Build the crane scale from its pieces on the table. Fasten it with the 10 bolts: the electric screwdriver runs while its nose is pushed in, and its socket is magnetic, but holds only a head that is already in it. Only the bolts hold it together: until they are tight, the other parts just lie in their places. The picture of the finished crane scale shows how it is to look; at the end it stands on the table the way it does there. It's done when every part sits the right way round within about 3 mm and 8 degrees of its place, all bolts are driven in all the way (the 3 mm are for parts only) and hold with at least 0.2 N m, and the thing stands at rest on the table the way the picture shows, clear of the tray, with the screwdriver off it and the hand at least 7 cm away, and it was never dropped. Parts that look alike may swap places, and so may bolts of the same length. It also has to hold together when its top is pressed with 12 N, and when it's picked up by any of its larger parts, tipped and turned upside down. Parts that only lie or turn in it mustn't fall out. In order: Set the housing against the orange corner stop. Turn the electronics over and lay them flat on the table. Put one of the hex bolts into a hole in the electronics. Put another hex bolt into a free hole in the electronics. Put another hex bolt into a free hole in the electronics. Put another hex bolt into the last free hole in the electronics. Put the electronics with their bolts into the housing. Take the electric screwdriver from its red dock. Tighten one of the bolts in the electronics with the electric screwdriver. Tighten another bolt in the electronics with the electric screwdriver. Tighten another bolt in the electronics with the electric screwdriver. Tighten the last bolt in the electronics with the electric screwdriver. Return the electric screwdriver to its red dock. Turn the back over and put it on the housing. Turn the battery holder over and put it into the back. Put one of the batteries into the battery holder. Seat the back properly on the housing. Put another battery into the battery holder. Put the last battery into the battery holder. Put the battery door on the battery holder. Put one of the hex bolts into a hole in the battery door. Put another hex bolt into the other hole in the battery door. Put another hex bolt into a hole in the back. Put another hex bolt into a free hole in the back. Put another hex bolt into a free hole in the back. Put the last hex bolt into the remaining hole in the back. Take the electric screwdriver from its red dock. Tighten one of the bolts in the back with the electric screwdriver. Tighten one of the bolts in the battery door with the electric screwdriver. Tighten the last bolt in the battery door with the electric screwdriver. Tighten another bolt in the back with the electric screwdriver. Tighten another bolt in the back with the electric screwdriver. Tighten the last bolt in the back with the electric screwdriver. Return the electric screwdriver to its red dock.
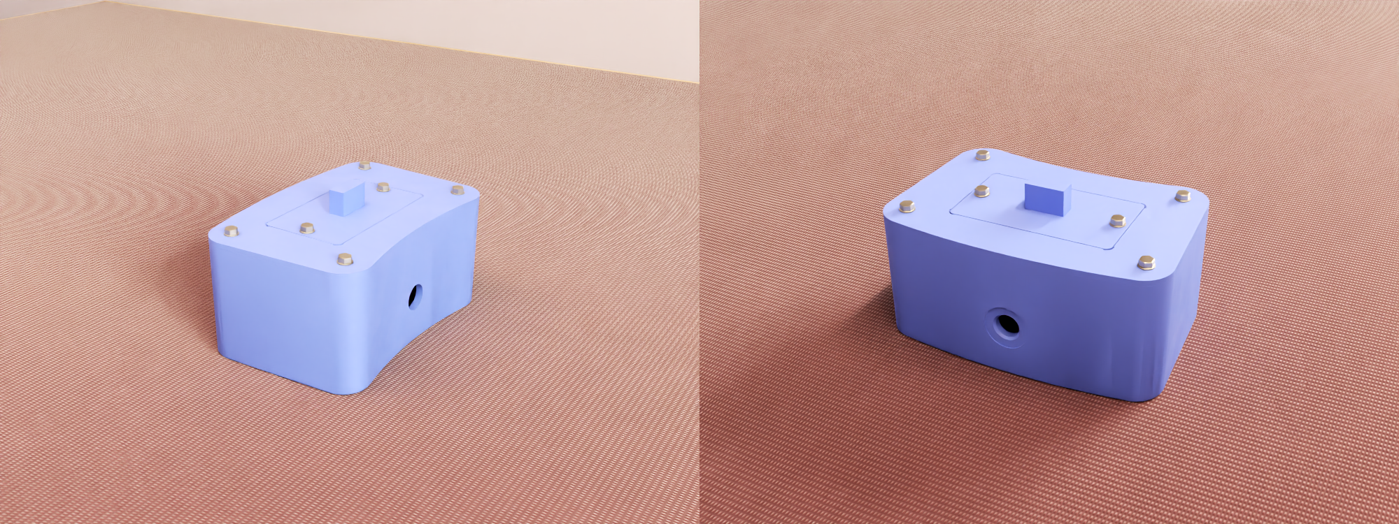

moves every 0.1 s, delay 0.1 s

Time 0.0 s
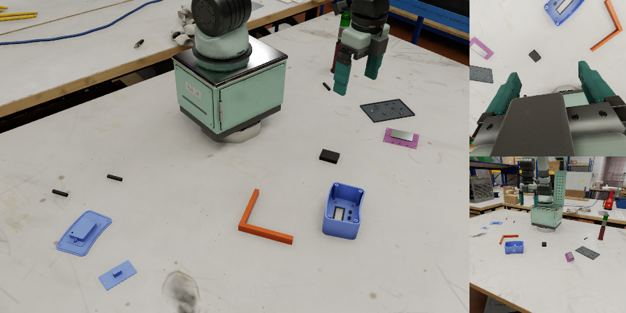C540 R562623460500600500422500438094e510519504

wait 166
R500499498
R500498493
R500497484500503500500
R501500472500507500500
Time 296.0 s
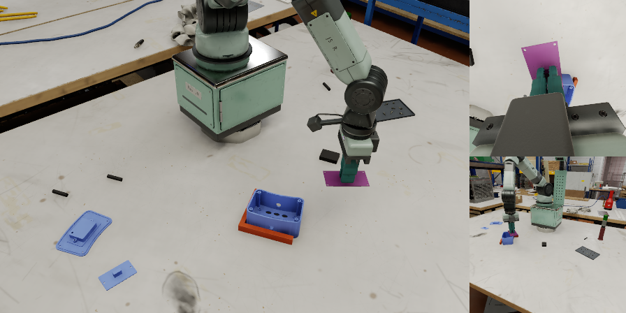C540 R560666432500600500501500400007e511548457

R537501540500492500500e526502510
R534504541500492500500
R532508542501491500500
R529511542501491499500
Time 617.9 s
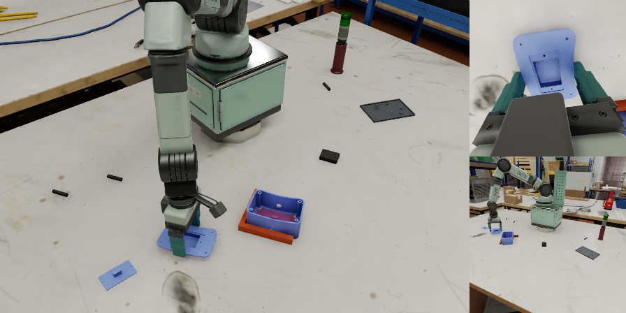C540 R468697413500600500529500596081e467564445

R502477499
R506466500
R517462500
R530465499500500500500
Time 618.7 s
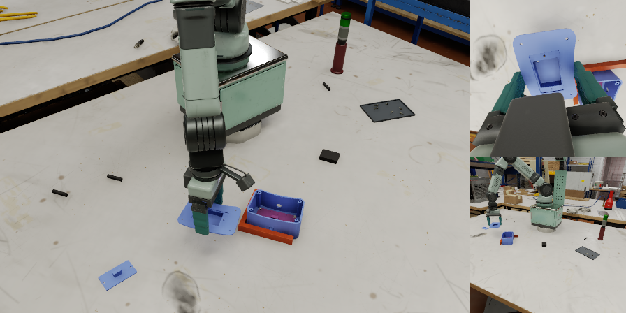C540 R484677412500600500530500596081e479548454

R550500501e531502498
R546501500500501500500
R536501500
R526500500
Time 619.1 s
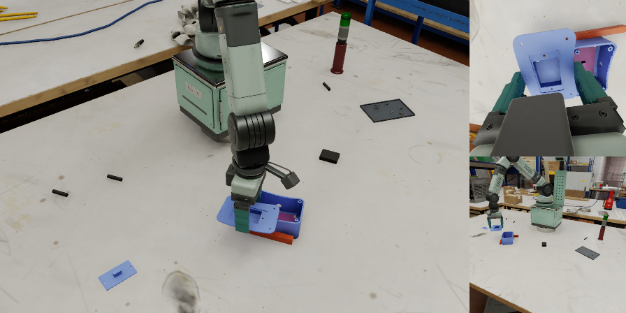C540 R505676412500600500531500595081e493548453

R517501500
R511503499
R506503499
hold
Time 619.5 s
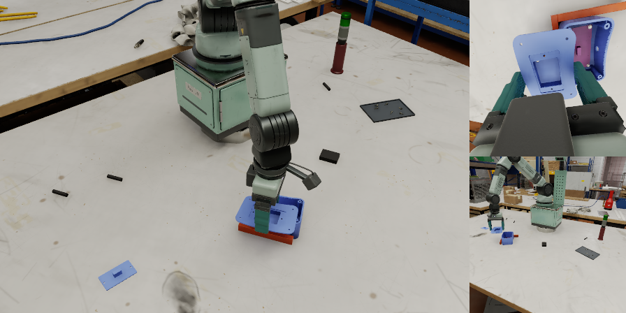C540 R514677412500600500531500595081e499549453

hold
hold
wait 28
R501500502
R504501509
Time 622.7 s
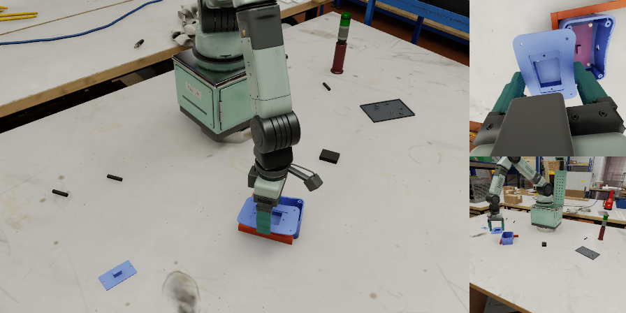C540 R514677412500600500531500595081e499549453

R508504518
R511508529
R512512534
R510513528
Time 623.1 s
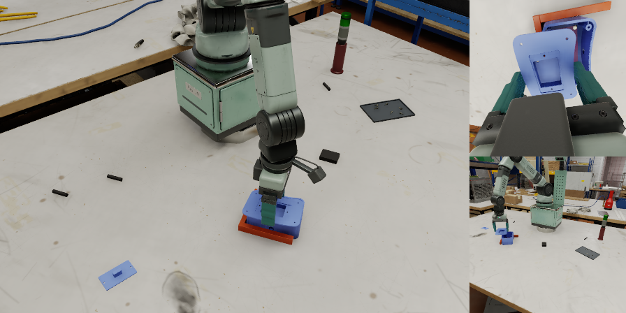C540 R518679421500600500531500595081e503548455

R507514519
R503513510
R501510504
R500507501
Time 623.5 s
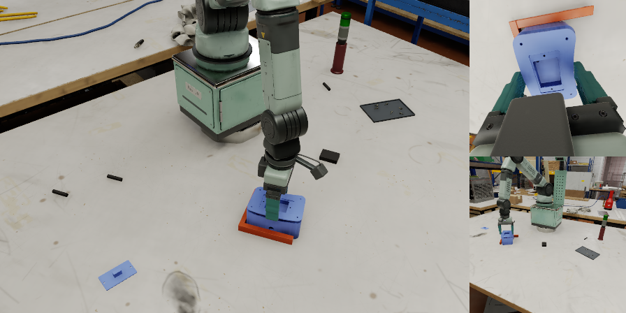C540 R520685428500600500531500595081e508550455

R500504500
R500502500
R500502500
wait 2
R500502501
hold
R499502502
R499501501
hold
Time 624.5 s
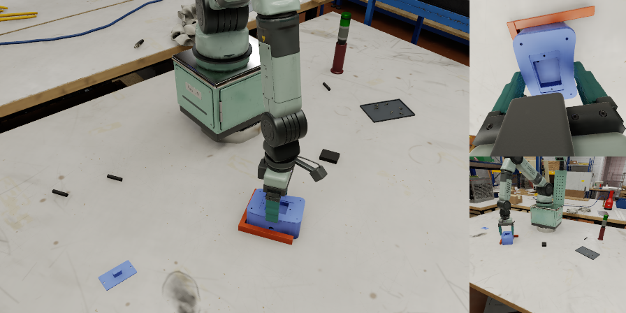C540 R520686428500600500531500595081e509551454

hold
hold
R500500500500500500514
hold
hold
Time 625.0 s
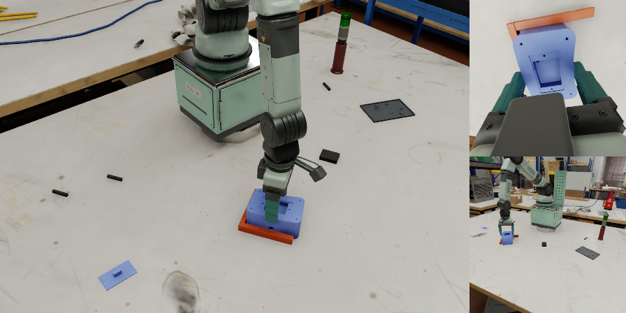C540 R520686428500600500531500595081e509551454

hold
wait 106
R500498500
R501492500
R503486501500498500500
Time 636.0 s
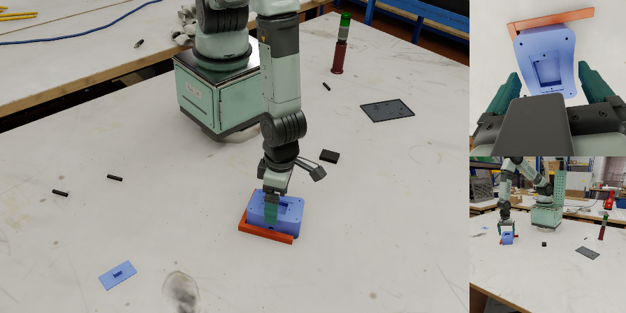C540 R520686428500600500531500595094e509551454

R510479505500492500500e497484513
R516477510500487500470
R519481514500483500500
R520487516500481500500
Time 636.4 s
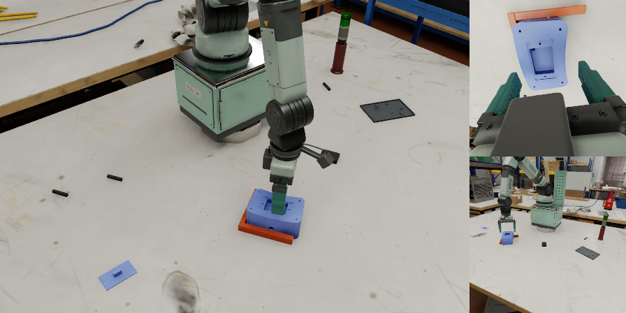C540 R524678430500600499521501598094e508545459

R520492516500480500500
R521495517500480500500
R518497518500481500500
R518497519500481500500
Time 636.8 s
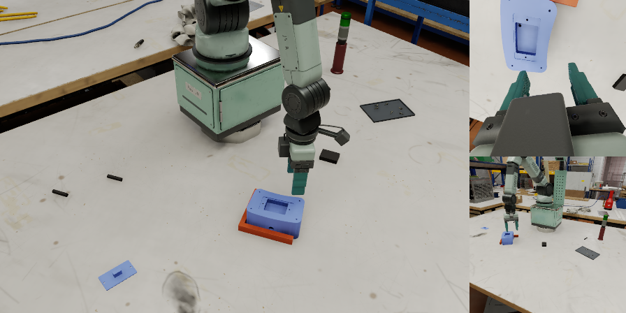C540 R532674437500600499493501600064e512541464

R517498520501480499500
R517499519501480498500
R517498518503482494500
R518498519505484491500e478503488
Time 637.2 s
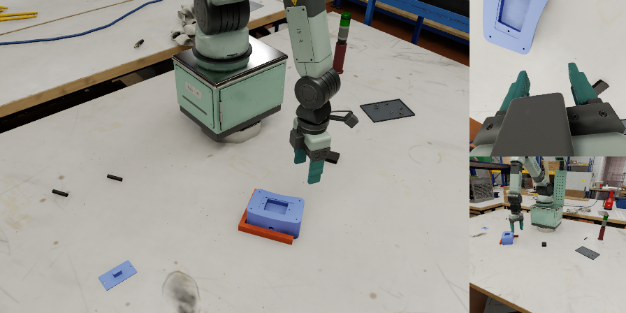C540 R539673445501600500465501594064e515540467

R516500518506486489500
R515501518507486489500
R513501518508486489500
R511502518509486489500
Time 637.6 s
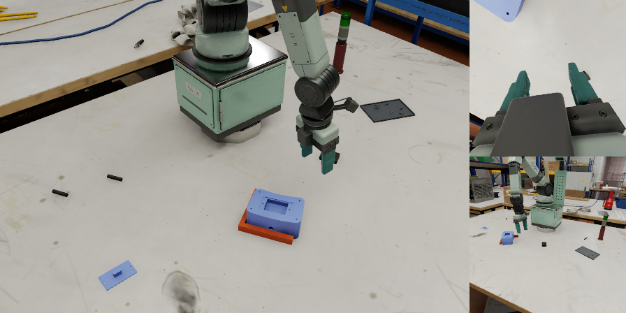C540 R547673453515598510444500583064e505542461

R511503519509486489500
R512503519510486490500
R511502519510486491500e472532475
R511502519511486491500
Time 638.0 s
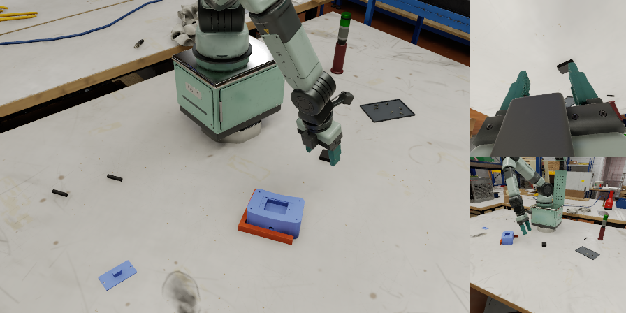C540 R552674461526593527428500569064e492551451

R510504520511486491500
R508506521511486492500
R507507522512487493500
R507509522514489492500
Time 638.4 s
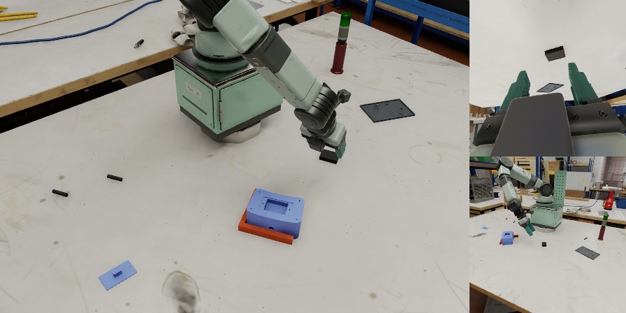C540 R556676470529584547415500553064e484567442

R507512522516493492500
R507515521517496492500
R507517517518498492500
R506520513518500492500
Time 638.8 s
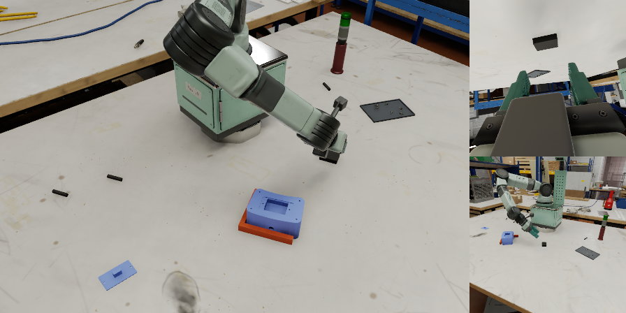C540 R559680479531567567409500542064e479588435

R504522509516500493500e487562499
R502523506512500494500
R502521504507500496500
R502515502503500499500
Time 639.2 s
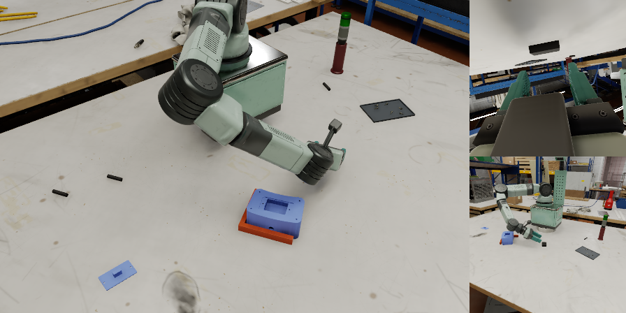C540 R561690483537546581409500542064e474614434

R501508502
hold
hold
hold
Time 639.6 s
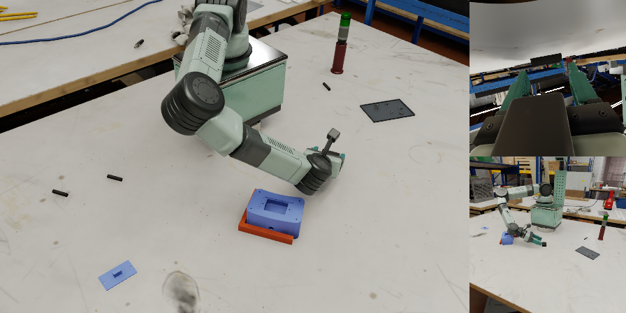C540 R561694484537543582409500542064e475619434

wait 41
R501500501
R502501503
R503503507
R505506511
